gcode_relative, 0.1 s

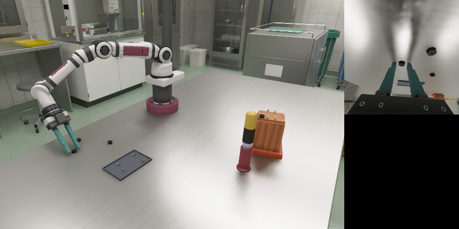R -25 -523 18, 56 0 -83, 0 100 0, 30. Camera 745 -935 530, -53 73 -43, 81 59 0

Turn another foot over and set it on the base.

G91 G1 X-0.1 Y-0.1 Z-1.0
